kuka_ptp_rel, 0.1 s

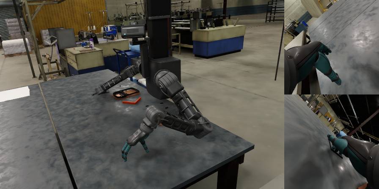R joints -1 71 -20 86 13 -99 107, 342 -746 -13, -27 -42 -87, -12 -88 46, 0, tips 65 96 80, 23 81 105, 5 83 111, -13 78 105. L joints -26 40 52 126 62 -87 -7, 354 523 126, 0 0 -100, -100 0 0, 96, tips 15 12 123, 21 -106 124, 4 -106 125, -13 -107 122. Torso joints 247. Base. Camera 549 1377 772, -26 -89 -36, -95 31 -8

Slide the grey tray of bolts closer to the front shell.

R: PTP_REL {A1 -0.18, A2 -0.06, A3 0.03, A4 1.16, A5 0.02, A6 -0.23, A7 0.02}
